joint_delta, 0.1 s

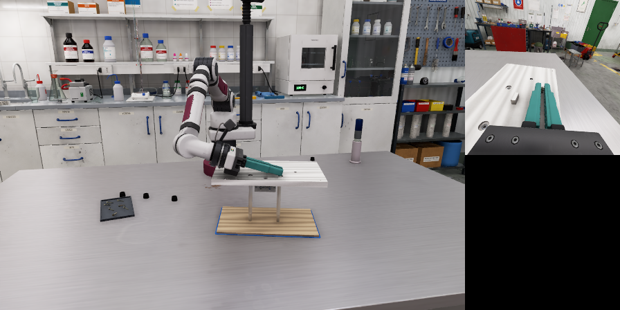R joints 19 59 77 42 101 12, 507 73 172, 18 94 -28, 98 -19 0, 6. Camera 1274 -168 449, -95 15 -28, 16 99 -1

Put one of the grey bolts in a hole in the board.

R500500500500500500514
